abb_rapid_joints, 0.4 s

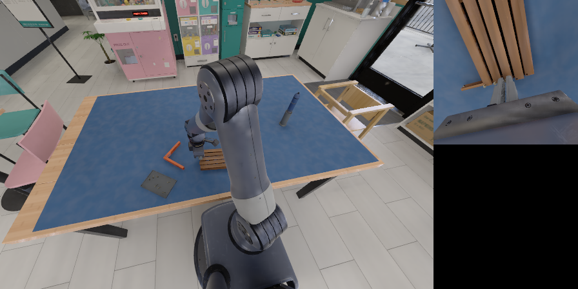R joints -21 36 102 0 41 116, 427 140 42, 0 0 -100, -100 9 0, 6. Torso joints 430. Base. Camera 13 139 687, 59 -12 -80, -20 -98 0
MoveAbsJ [-20.8,36.0,102.3,0.1,41.3,116.2], vmax, fine, tool0;
g_MoveTo 6.0;
Set_torso [430.0];
Set_base [0.0,0.0,0.0];

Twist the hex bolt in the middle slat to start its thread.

MoveAbsJ [-20.7,36.0,102.3,0.2,41.3,116.1], vmax, fine, tool0;
g_MoveTo 3.3;
Set_base [0.0,-0.2,0.0];
